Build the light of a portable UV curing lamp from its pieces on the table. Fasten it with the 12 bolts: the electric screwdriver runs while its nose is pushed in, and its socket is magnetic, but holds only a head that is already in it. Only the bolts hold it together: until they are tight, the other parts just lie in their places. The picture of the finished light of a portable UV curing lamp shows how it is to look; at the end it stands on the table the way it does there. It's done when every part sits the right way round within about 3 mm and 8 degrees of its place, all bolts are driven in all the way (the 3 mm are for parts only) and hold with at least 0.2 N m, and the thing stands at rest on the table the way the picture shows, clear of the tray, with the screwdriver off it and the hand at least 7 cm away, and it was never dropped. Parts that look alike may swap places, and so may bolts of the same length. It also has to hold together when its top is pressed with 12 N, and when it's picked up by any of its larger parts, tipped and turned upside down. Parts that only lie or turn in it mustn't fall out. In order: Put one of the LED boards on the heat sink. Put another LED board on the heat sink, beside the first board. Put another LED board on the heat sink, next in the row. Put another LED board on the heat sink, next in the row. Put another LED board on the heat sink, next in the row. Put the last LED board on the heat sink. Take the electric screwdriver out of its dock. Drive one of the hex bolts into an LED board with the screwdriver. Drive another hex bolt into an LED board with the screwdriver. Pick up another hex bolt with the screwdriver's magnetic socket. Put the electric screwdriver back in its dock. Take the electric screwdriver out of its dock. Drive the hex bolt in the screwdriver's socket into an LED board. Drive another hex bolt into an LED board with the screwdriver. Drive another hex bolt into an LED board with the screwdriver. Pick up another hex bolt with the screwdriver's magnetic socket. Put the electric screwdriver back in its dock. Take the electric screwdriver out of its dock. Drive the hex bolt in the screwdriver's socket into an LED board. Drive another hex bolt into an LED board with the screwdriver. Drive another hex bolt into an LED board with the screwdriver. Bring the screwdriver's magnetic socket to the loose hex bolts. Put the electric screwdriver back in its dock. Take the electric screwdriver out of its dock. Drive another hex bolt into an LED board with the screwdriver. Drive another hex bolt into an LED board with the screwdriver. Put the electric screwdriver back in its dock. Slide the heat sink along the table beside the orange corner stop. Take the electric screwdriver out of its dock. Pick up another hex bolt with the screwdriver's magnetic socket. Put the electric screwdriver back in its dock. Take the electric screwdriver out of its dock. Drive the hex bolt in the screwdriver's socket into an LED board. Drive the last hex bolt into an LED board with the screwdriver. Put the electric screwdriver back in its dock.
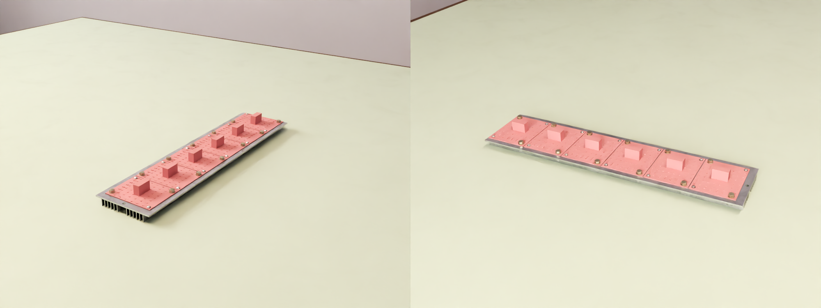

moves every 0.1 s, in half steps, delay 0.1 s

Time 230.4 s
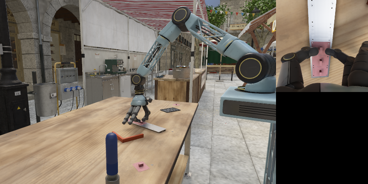C509 R506596542506598481427492432018t500478658i530624658m500520661r470622660e570436542

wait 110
R498500499
R498494496
R497482493
R495468485500502500500
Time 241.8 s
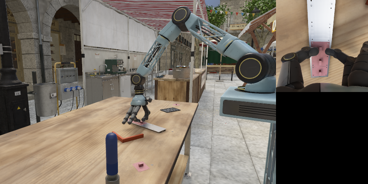C509 R505596541506598481427492432018t500478658i530625657m500520661r470622660e570436542

R490458467500504500500
R484454449500506500500
R478462428500508500500
R471474414498512499500
